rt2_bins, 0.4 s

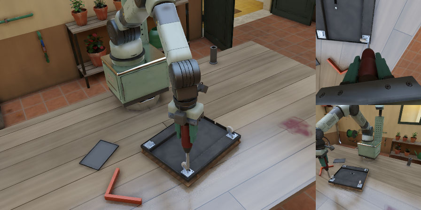R 581 -92 226, 1 -1 -100, 87 50 0, 35. Camera 1191 -469 869, -73 35 -58, 48 87 -9

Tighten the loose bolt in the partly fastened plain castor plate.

0 105 147 133 118 126 128 254
